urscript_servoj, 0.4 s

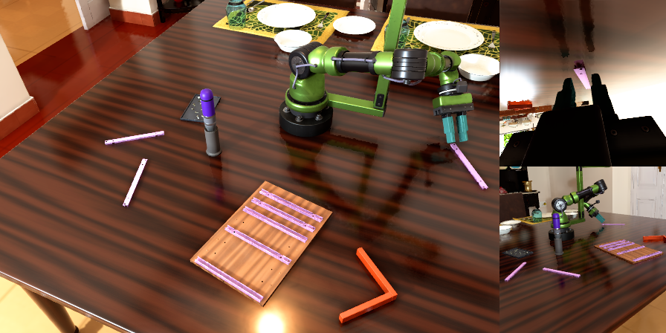R joints -64 71 70 109 -150 124 -83, -32 445 33, 61 36 -70, -51 86 0, 26. Camera 1064 321 819, -66 -33 -68, -41 91 -4
servoj([-1.1174, 1.2324, 1.2195, 1.9096, -2.6213, 2.1723, -1.4512])
rq_move(184)

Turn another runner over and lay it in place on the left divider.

servoj([-1.1207, 1.2726, 1.2074, 1.9096, -2.6634, 2.1832, -1.4419])
